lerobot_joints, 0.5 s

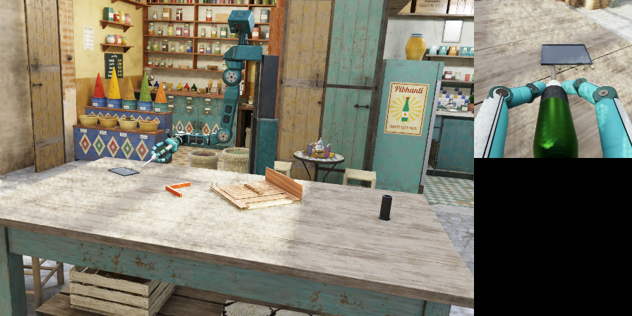R joints 17 0 90 87 -88 37, 502 100 69, 72 54 -43, 37 -83 -42, 25, tips 0 -19 151, 19 11 151, -19 11 151. Torso joints 641. Base. Camera 468 2332 605, -18 -96 -23, -98 17 5
{"j1.pos": 16.6, "j2.pos": -0.5, "j3.pos": 90.5, "j4.pos": 86.7, "j5.pos": -88.3, "j6.pos": 37.1, "grip.pos": 17, "thumb_x.pos": 0.0, "thumb_y.pos": -19.3, "thumb_z.pos": 151.3, "index_x.pos": 18.8, "index_y.pos": 10.8, "index_z.pos": 151.1, "middle_x.pos": -18.6, "middle_y.pos": 10.7, "middle_z.pos": 151.1, "t1.pos": 640.9, "forward.pos": 0.0, "left.pos": 0.0, "turn_left.pos": 0.0}

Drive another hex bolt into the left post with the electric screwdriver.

{"j1.pos": 18.1, "j2.pos": -0.9, "j3.pos": 87.2, "j4.pos": 87.5, "j5.pos": -86.3, "j6.pos": 33.0, "grip.pos": 7, "thumb_x.pos": 2.0, "thumb_y.pos": 2.8, "thumb_z.pos": 139.3, "index_x.pos": -19.1, "index_y.pos": -5.1, "index_z.pos": 124.1, "middle_x.pos": 18.4, "middle_y.pos": 1.7, "middle_z.pos": 128.1, "t1.pos": 641.0, "forward.pos": 0.0, "left.pos": 0.0, "turn_left.pos": 0.0}
